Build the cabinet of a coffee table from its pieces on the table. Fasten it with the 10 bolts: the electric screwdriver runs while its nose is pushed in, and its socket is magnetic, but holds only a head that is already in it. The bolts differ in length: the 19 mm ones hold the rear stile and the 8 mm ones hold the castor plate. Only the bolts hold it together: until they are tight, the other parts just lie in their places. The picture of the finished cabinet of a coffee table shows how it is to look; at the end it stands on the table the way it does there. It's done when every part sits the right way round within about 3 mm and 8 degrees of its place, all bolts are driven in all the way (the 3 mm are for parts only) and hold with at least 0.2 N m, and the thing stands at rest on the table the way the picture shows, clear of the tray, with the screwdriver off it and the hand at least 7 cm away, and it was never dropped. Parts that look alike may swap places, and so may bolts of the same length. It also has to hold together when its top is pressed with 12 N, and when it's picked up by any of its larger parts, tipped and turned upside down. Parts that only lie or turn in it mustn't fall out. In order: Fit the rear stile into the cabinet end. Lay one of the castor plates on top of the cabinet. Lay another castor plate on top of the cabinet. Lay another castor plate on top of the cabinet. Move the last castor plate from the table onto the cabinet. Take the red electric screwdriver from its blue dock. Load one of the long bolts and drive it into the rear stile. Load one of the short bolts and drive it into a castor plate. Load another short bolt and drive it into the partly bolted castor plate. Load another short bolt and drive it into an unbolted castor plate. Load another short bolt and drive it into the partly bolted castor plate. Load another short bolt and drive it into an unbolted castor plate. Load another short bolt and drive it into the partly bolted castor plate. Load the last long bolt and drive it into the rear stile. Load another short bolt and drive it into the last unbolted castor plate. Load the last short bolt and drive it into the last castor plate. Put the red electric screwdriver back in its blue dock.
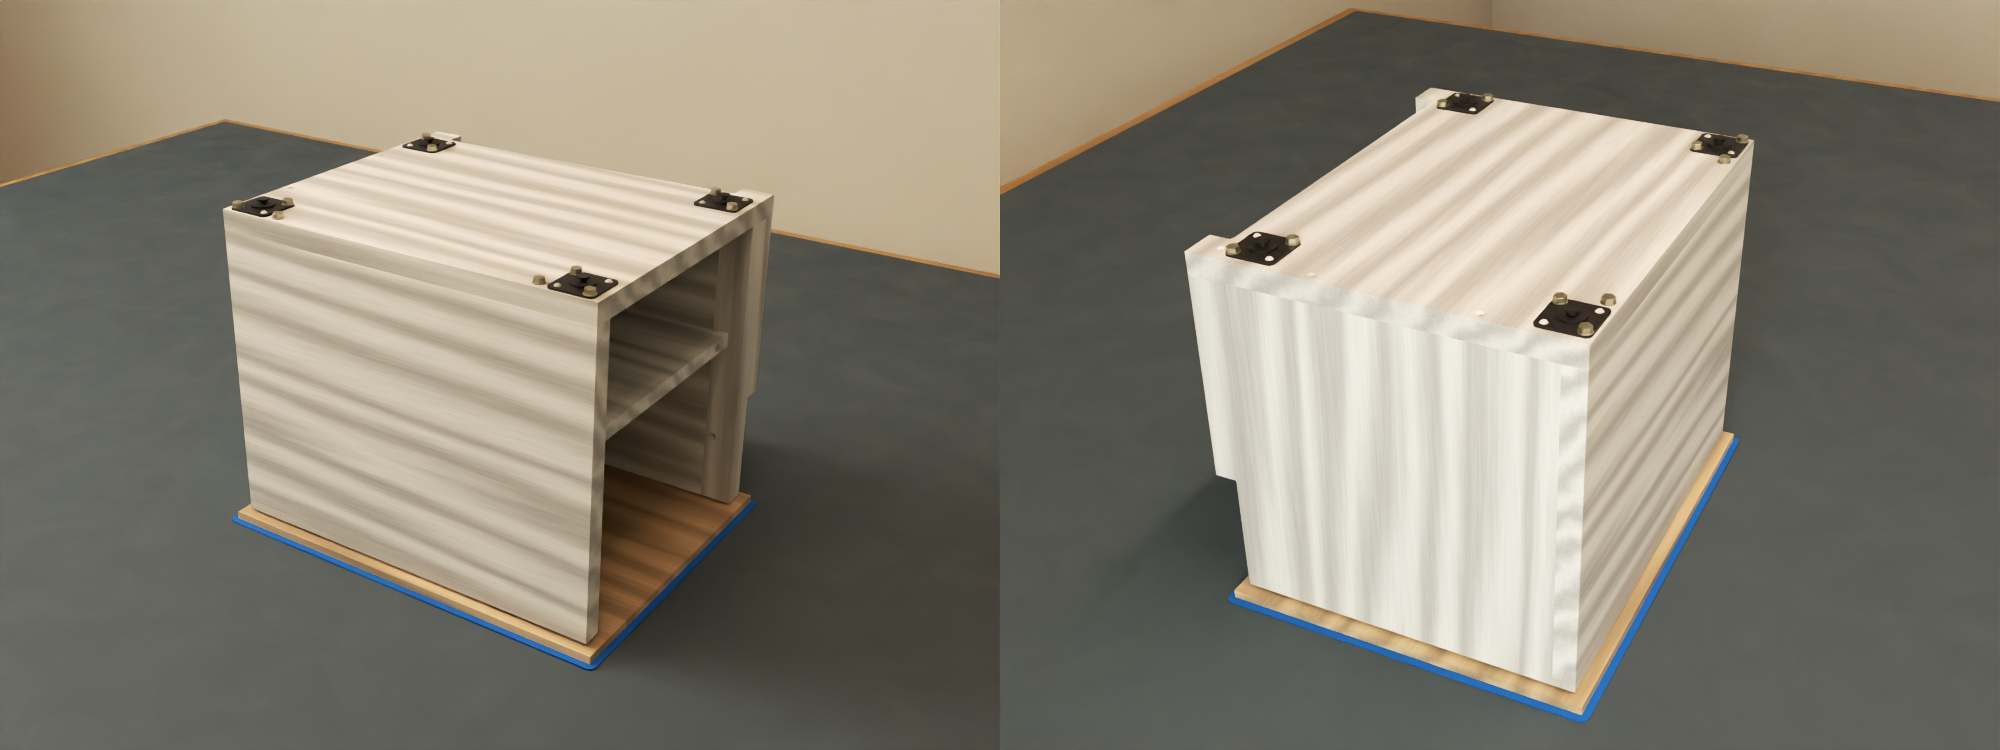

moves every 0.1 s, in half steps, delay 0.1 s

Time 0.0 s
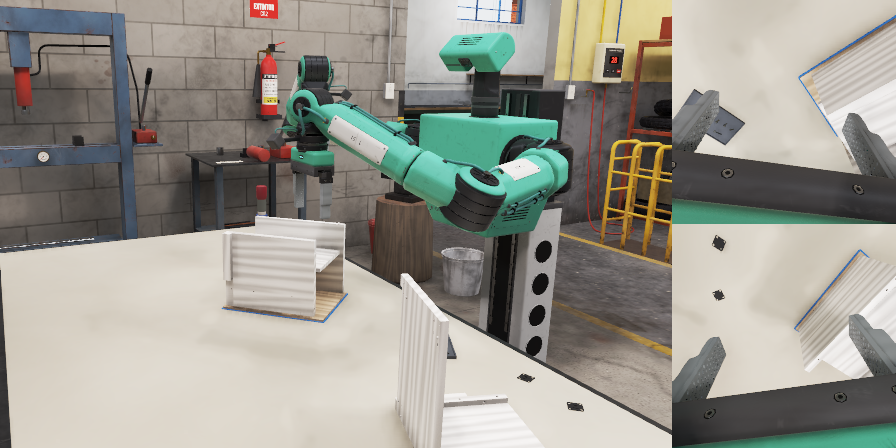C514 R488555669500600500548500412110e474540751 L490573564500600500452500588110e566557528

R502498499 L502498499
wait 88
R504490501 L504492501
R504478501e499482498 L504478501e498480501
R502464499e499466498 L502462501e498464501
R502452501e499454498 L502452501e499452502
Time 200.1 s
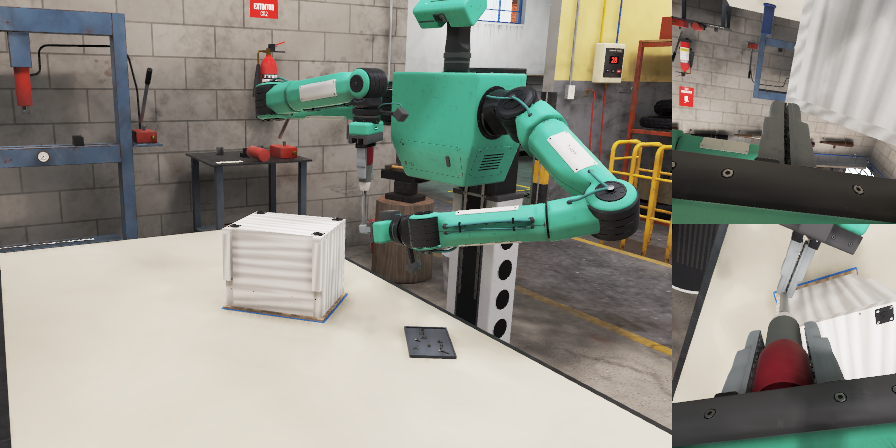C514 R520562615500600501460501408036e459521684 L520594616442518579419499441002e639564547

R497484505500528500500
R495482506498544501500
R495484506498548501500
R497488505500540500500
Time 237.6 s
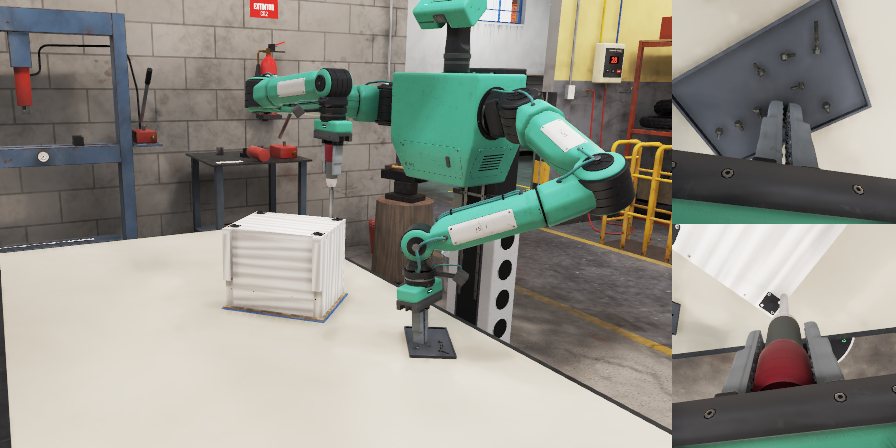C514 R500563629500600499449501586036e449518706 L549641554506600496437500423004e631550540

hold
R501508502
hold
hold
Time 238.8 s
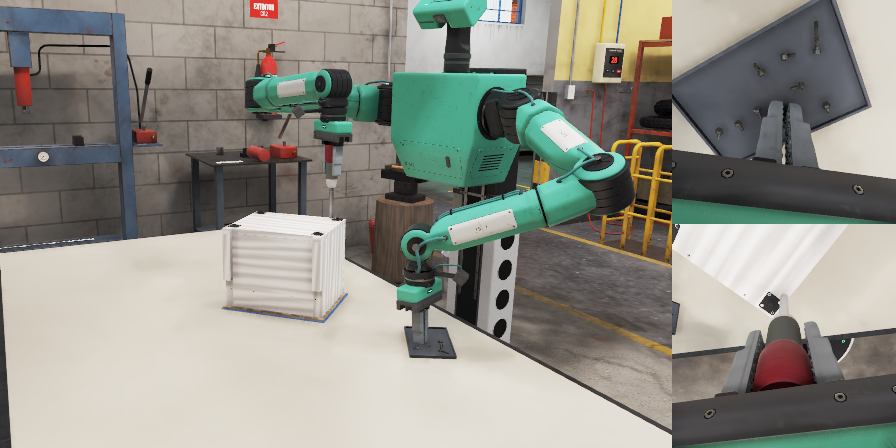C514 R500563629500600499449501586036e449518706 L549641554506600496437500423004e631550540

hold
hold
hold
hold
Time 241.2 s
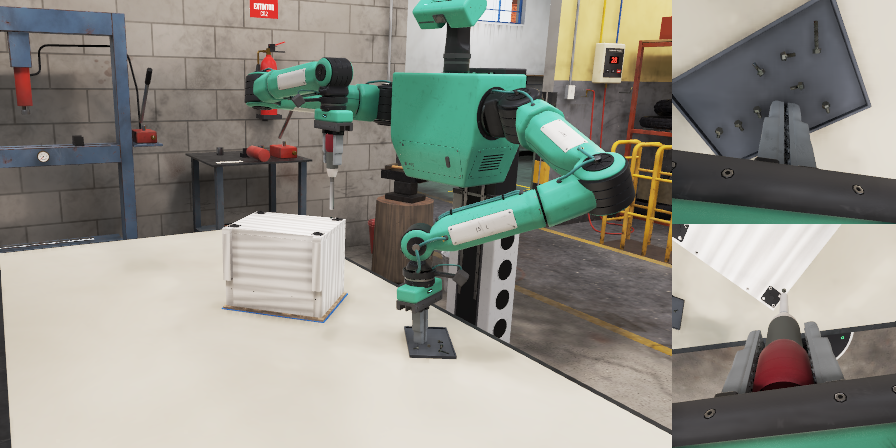C514 R500556629500600499449501586036e449514706 L549641554506600496437500423002e631550540

L501486502
L501476502
L501470502
L501474502e499486496
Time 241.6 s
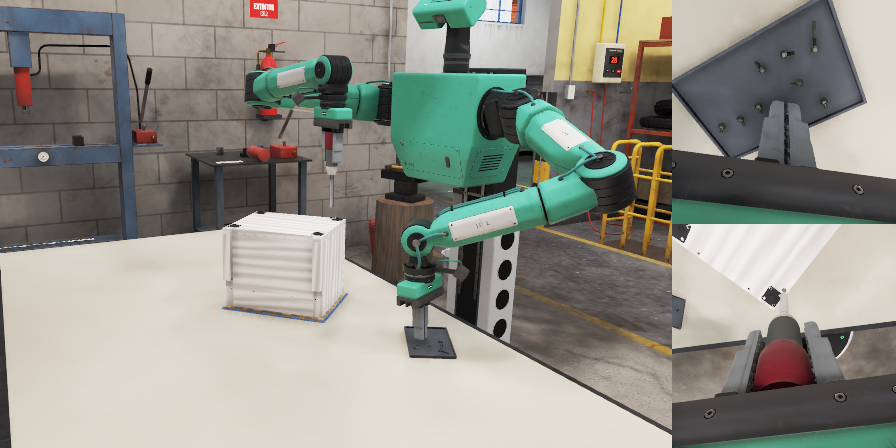C514 R500555629500600500449501586036e449514706 L549637554506600496437500423002e632549540

L501482504
hold
hold
hold
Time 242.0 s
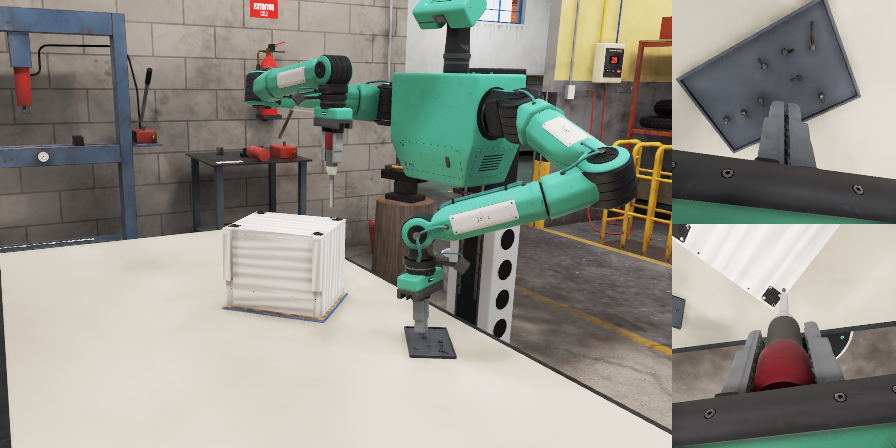C514 R500555629500600500449501586036e449514706 L550635554506600496437500423002e632547540

hold
hold
hold
hold
hold
hold
hold
R501496504
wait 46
R504496501 L499496504
R511496496500494500500 L495492512503502503500
R522494489500484500500 L491484524508502506500
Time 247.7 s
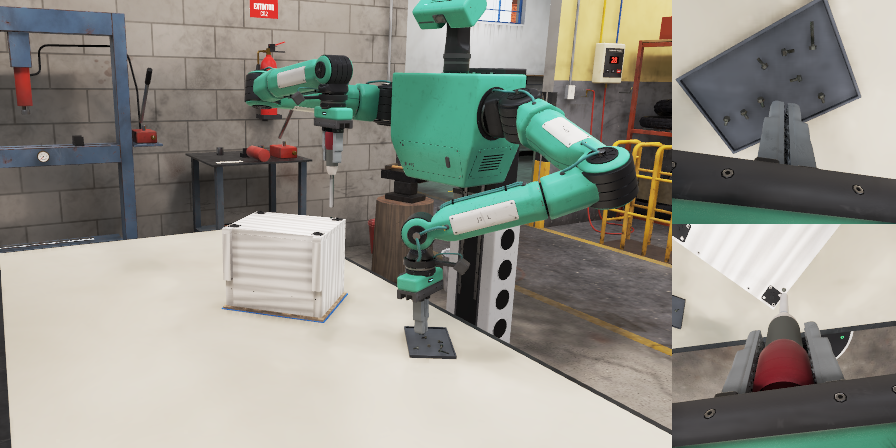C514 R500555629500600500449501586036e450514705 L549635555506600496437500423002e632547540

R538490480500472500500 L485476540514504510500
R553488473498462501500 L477466555519504515500
R562490469498456501500 L469458570527506521500
R559494467498456501500 L464450580533508527500
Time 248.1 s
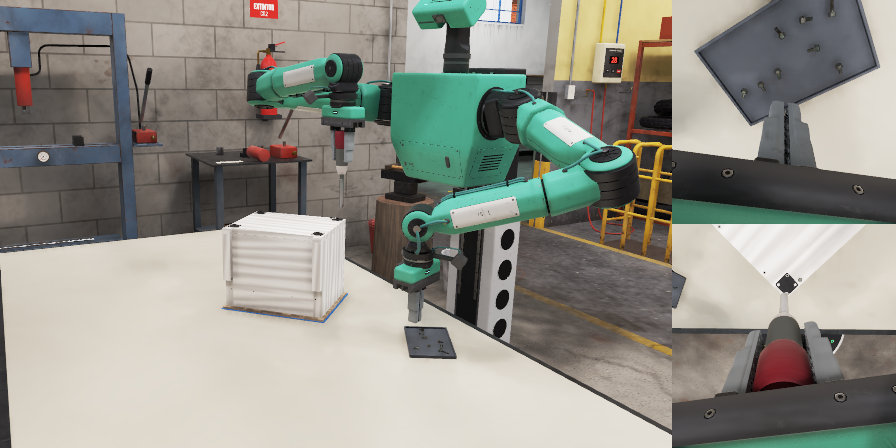C514 R508554625500600500433501575036e453513698 L546631562498600505435503424002e633547540

R550502472500462500500 L463446584537508531500e515494502
R540510479500470500500 L462446587540508534500
R524514489500480500500 L459446590542510535500
R511514496 L460448588543510537500
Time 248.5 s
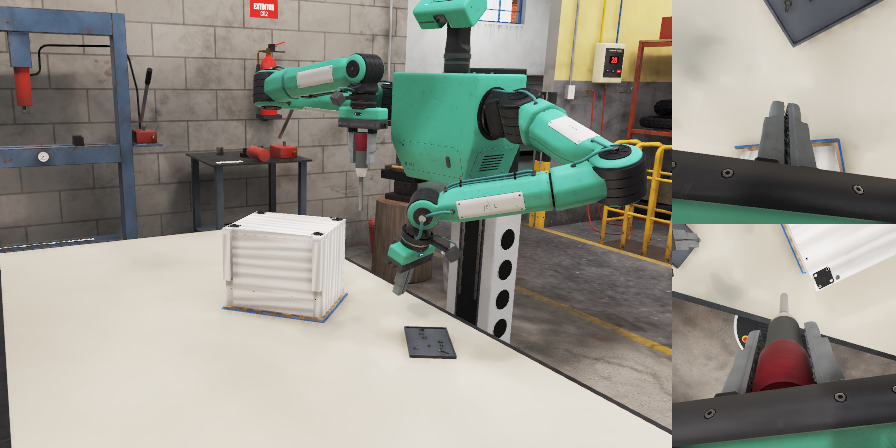C514 R519555618500600500414500551036e459514686 L537619581475591535428507431002e638547541

R504510501498498499500 L458446588543508539500
R501506502 L458446588542506542500
L458444588542506542500
L459444584539506540500
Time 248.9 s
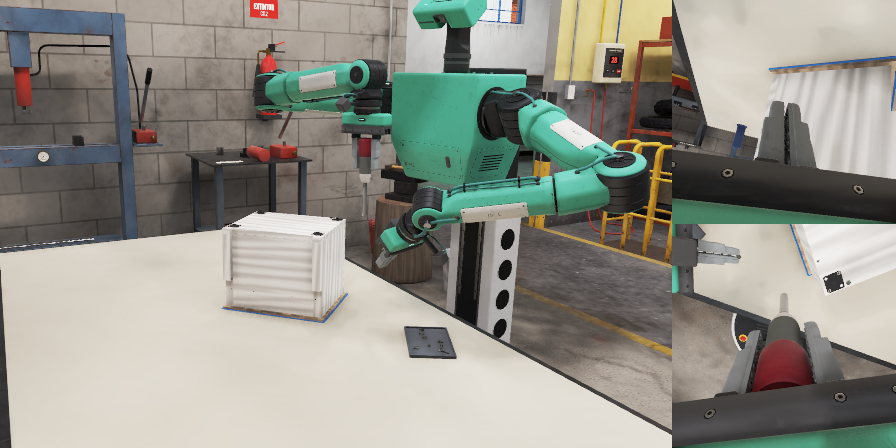C514 R520558617501600499413501549036e458516686 L529609597458570558423506437002e639551542

R501496504 L463448572534504536500
L472454559527502527500
L482462543518502519500
L490470528512502513500
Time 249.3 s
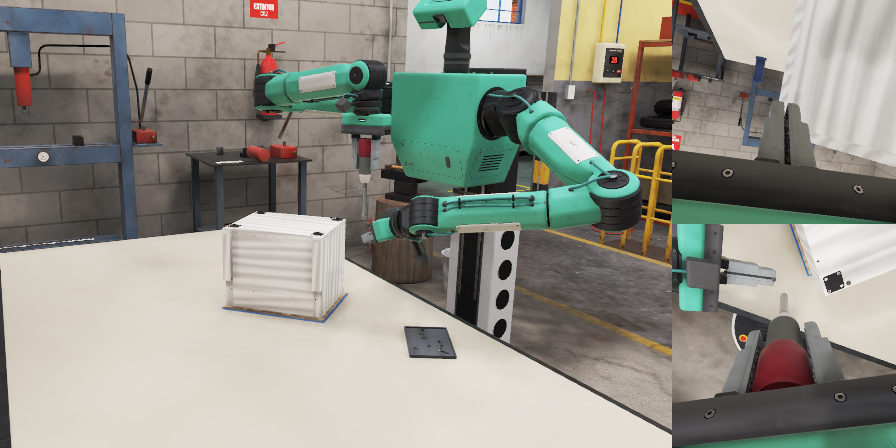C514 R520558617501600499413501549036e458516686 L520598613445539574420501440002e638561545

L496480514506500506500
L500490506
hold
hold
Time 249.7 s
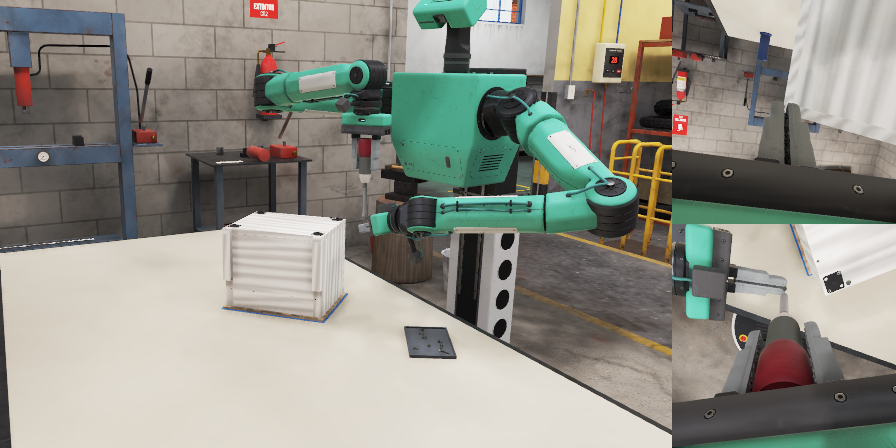C514 R520558617501600499413501549036e458516686 L519594615444534576419500441002e638563546

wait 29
R498504501
R495510497
R495512497
R496512501 L501496502
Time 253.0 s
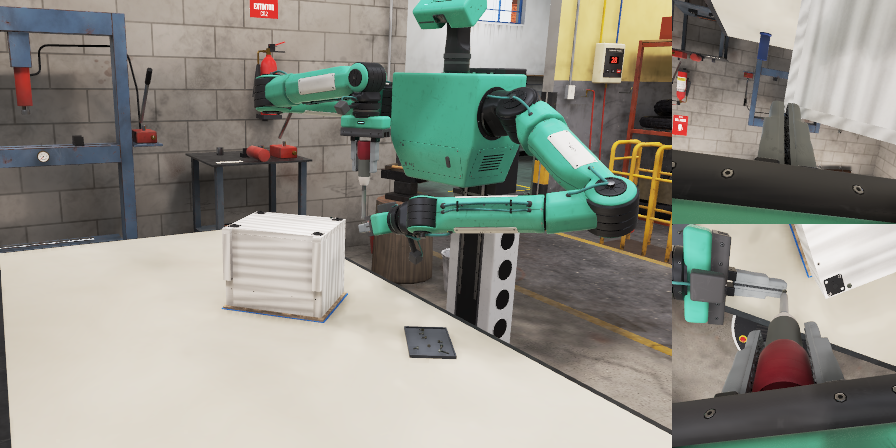C514 R519560616501600499413501549036e458517686 L519594615444534576420500441002e638563545

R499508502
R501504502500496500500
R501504502500478500500
R501504504500456500500 L499496504
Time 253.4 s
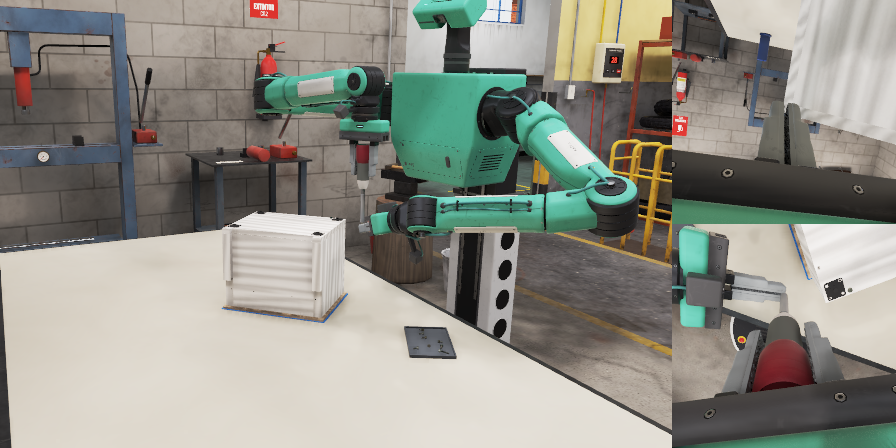C514 R519562616501600499410501543036e458518686 L519594615444534576420500441002e638562545

R501502504500442500500
R503500503500436500500 Le496496499
R503500503500436500500
R503502503498436501500
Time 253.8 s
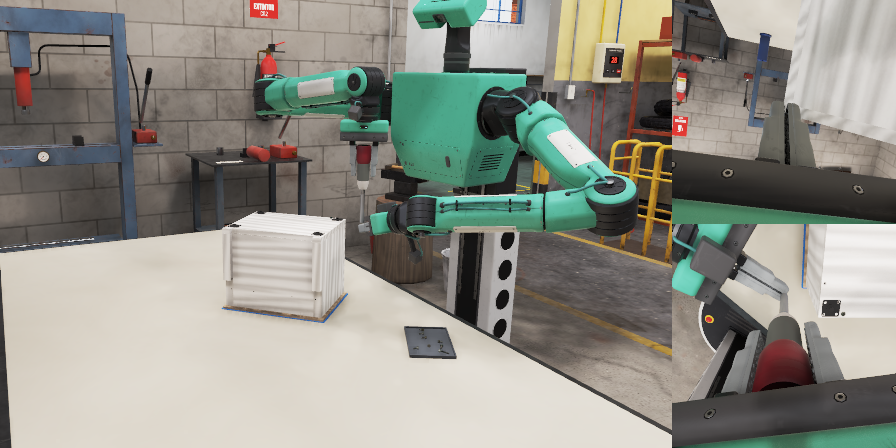C514 R519562616500600500400500500036e458519685 L519594616444534576419500441001e637561545

R501502504498434501500
R501500504500432500500
R501500504500434500500
R501500502500434500500
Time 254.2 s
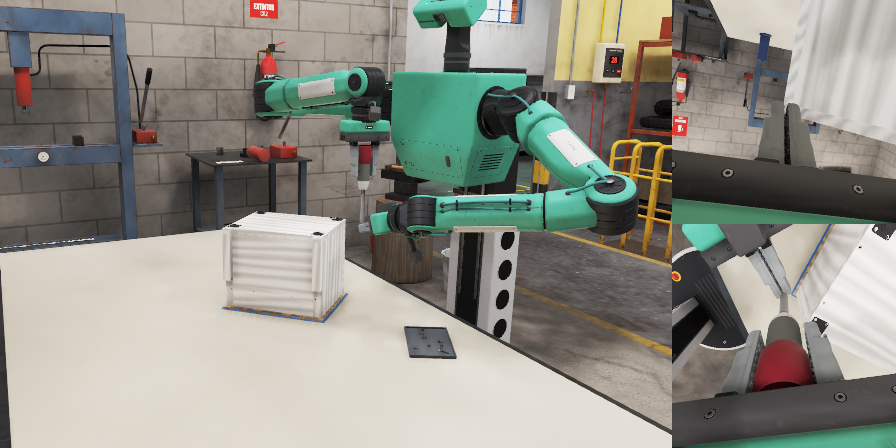C514 R519562616500600499412500453036e458520685 L519594616444534576419500441002e637562545

R501498502500434500500
R501498504500438500500
R501500504500470500500
R501500504500504500500
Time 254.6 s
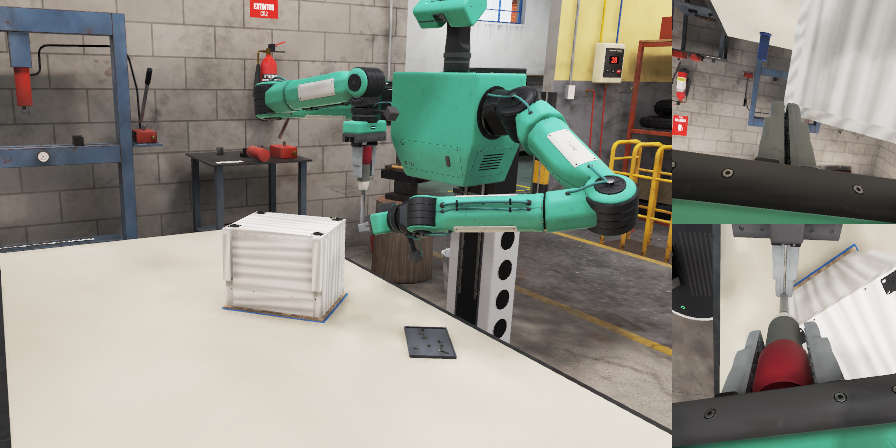C514 R519562616500600499436500423036e458521685 L519594616444534576419500441002e637562545

R501498504500514500500
hold
hold
hold
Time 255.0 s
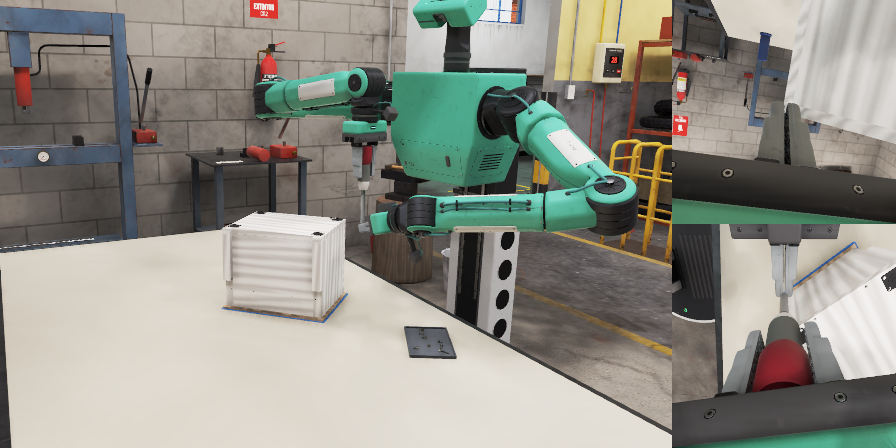C514 R519562616500600499432500427036e458521685 L519594616444534576419500441002e637562545

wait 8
R501498504500486500500
R501498504500464500500
R501498504500446500500
R501498504500438500500
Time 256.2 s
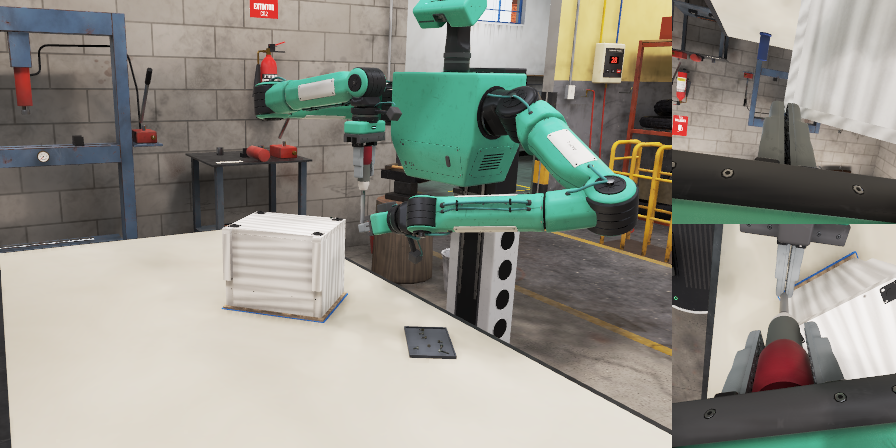C514 R519562616500600499446500416036e458521685 L519594616444534576419500441001e637562545

R501498504500436500500
R501498504500434500500
R501498504500458500500
R501500504500496500500
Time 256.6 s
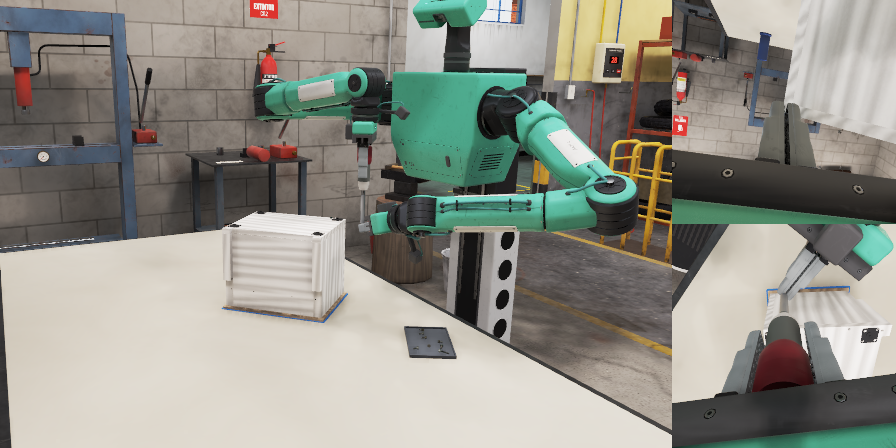C514 R519562616500600499489499401036e458522685 L519594616444534576419500441001e637562545

R501500504500514500500
R501498504
hold
hold
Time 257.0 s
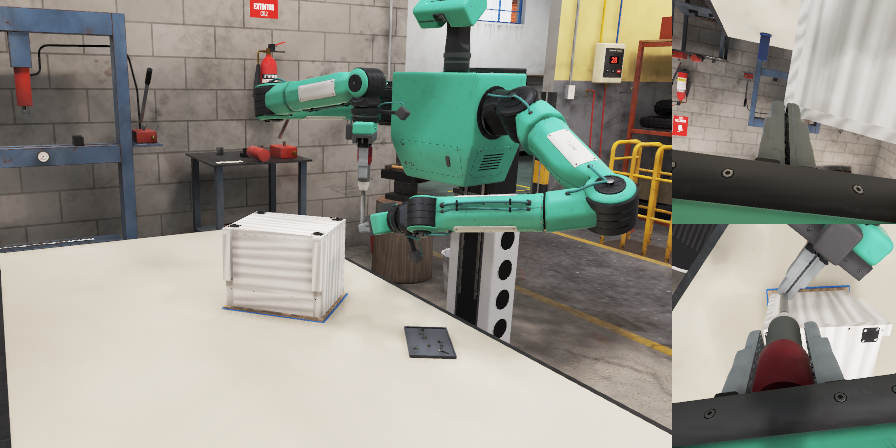C514 R519562616500600499484499401036e458522685 L519594616444534576419500441001e637562545

hold
hold
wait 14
L501498502500500500514
L501498502500500500509
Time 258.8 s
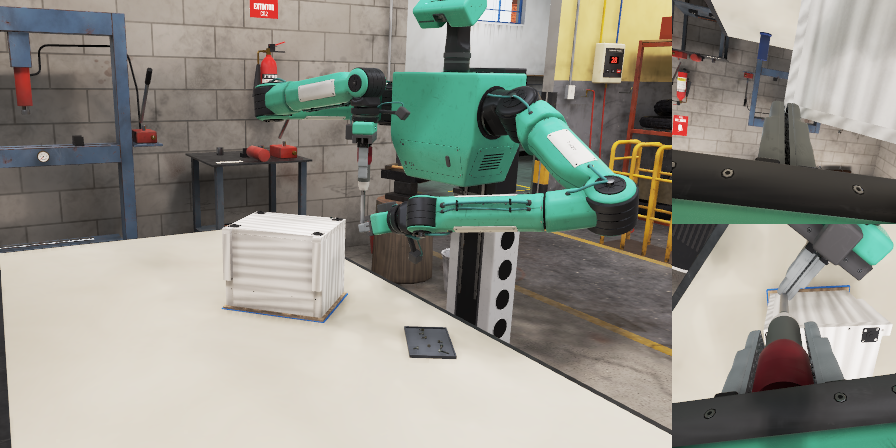C514 R519562616500600499484499401036e458522685 L519594616444534576419500441001e637562545

hold
R501496502
R501494502 L502498501
R501488502 L505498496
R499482498500502500500 L511500488497502503500
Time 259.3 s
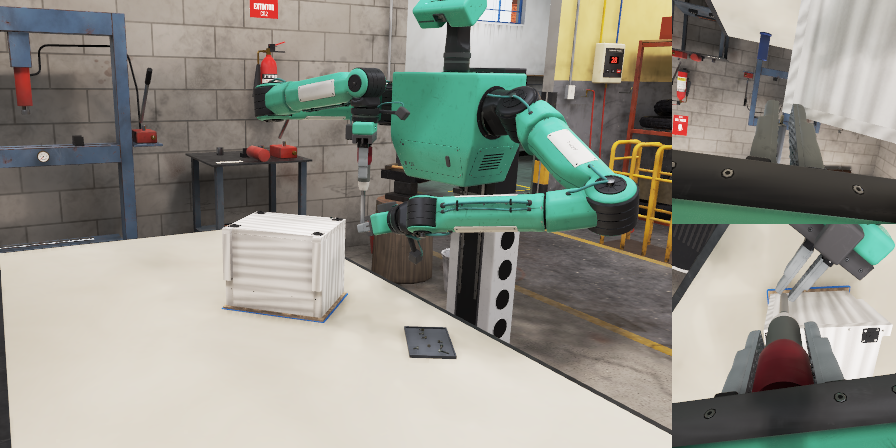C514 R519562616500600499484499401036e458522685 L520594615444534576419500441010e638562545

R493476492500506500500 L517504480491504505500
R482472481500510500500e503470497 L520508471480508510503
R468472464499516498500 L524514463469514516500
R456474451499522498500 L526522456458520521495
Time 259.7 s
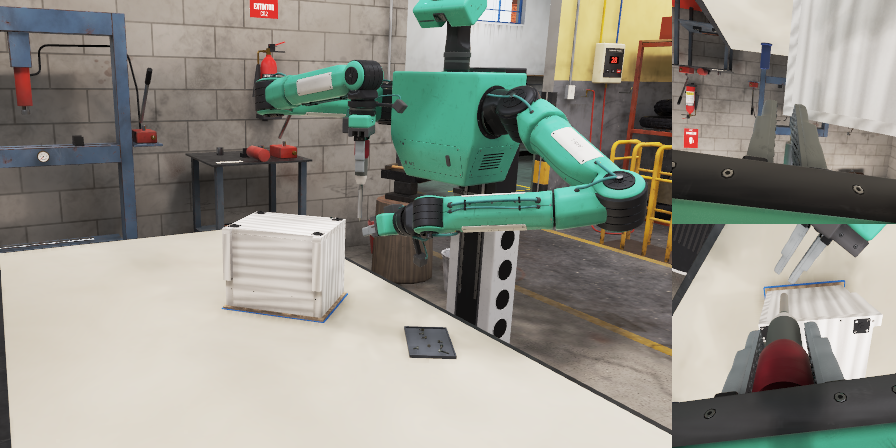C514 R516557610501600500477500403036e459517684 L524596608446540574417486447013e643558545

R445478442500526500500 L526532456447526527500
R438480433500528500500 L524534455440532531500
R439484431500530500500 L524534455438538529500
R445490435500528500500 L523536453437542528500
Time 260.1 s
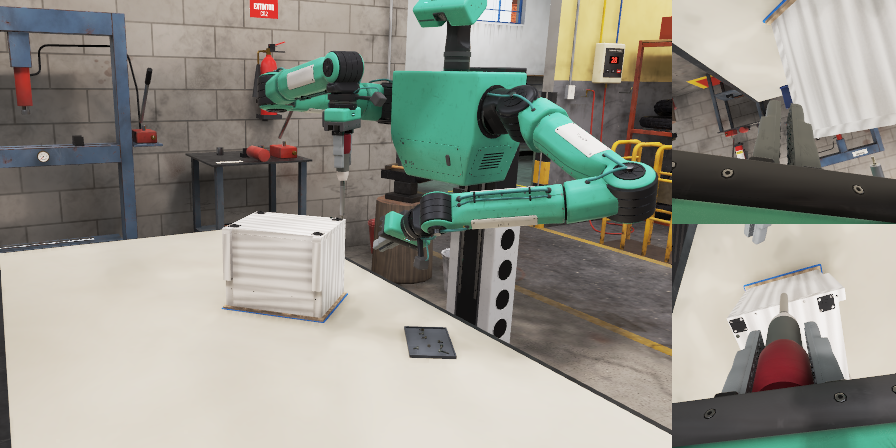C514 R503553596502600501457501410036e463514679 L529604598452559565415452481007e646554545

R453498448499524502500 L524538455439546525500
R463506461499518502500 L526538454442548522500
R474510477498512501500 L527534452443552519500
R486512488498506501500 L528534449445556517500
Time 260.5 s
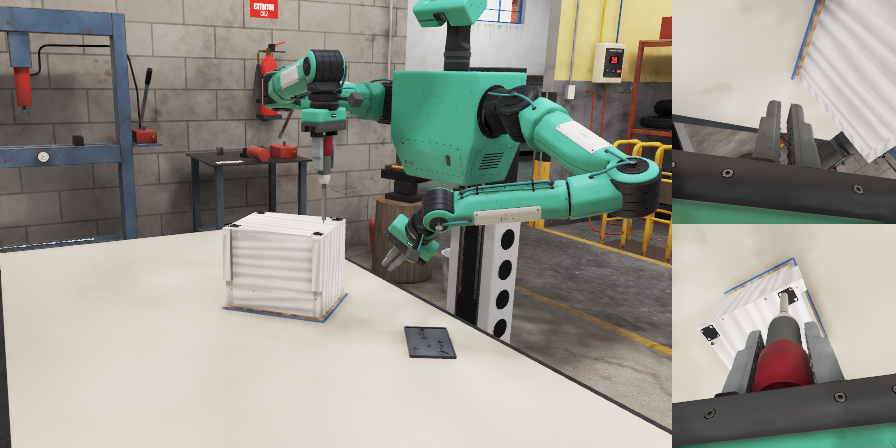C514 R495555586501600501445501417036e466514674 L535612587461577551427441534007e646552544

R495510497 L527534450446558514500
R501506502500502500500 L525534453447560512500e488492493
L526534454450562507500
L525532453453564504500
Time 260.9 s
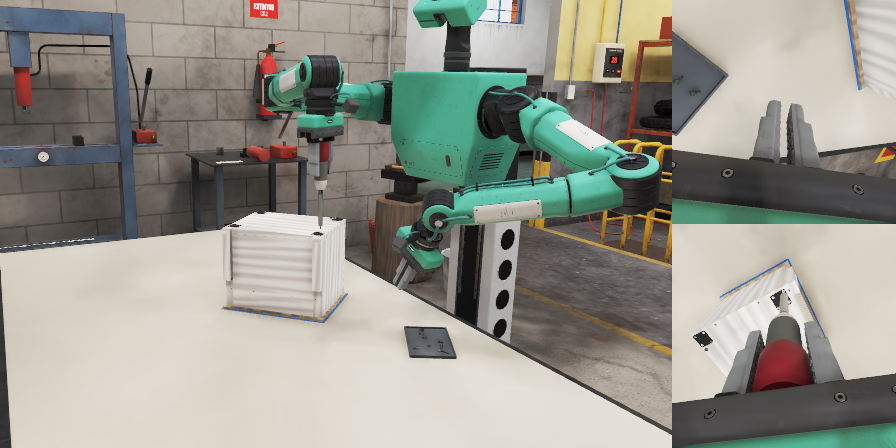C514 R494557585501600501443501418036e467516674 L541620576473591532458459581007e645550543

L527532450456566501500
L527532450460566498500
L523532453463564495500
L521532460466560492500
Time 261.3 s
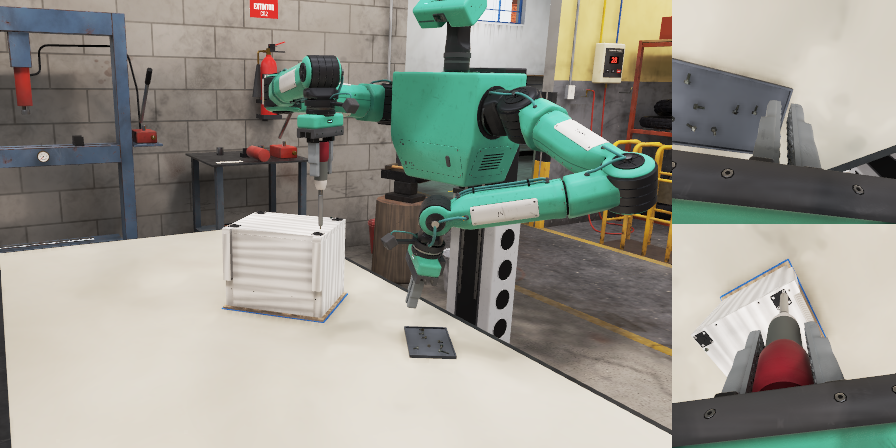C514 R494557585501600500443501418036e467515674 L546627565486598514503486599007e643550543

L518532469472548492500
L516532478482534495500
L511530488489520497500
L505524496493510498500
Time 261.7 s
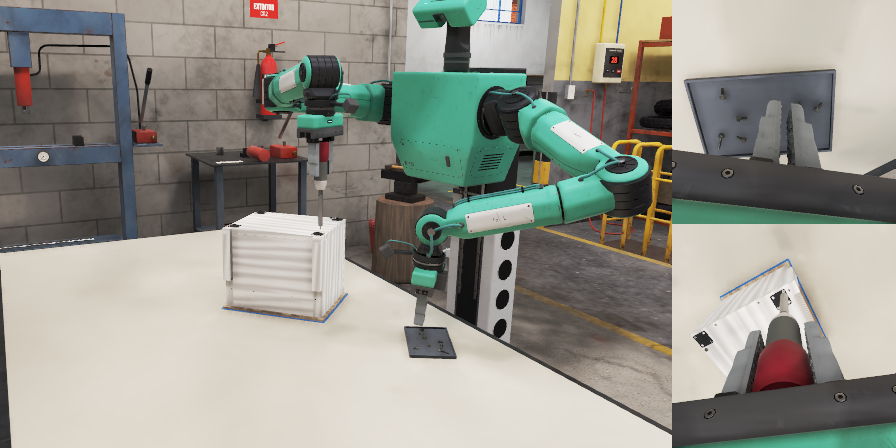C514 R494557585501600500443501418036e467515674 L549634560493600502530500595007e641552543

L500514500498504499500
L501508502
hold
hold
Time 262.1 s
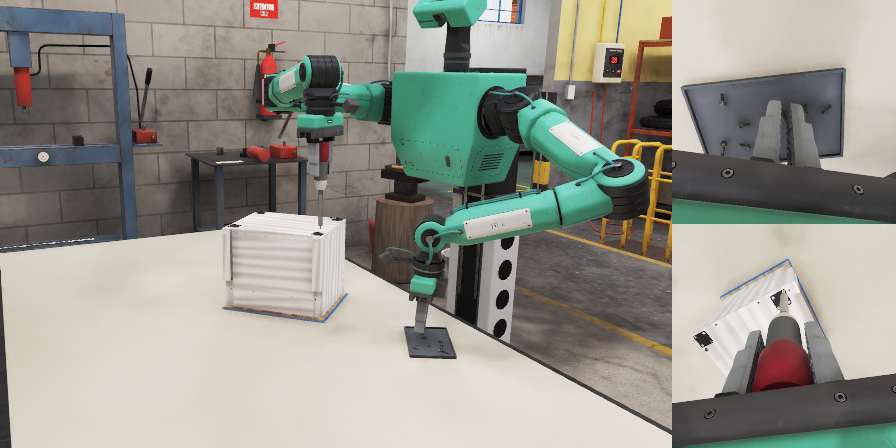C514 R494557585501600500443501418036e467515674 L549637560493600502532501595007e640553543

hold
hold
hold
hold
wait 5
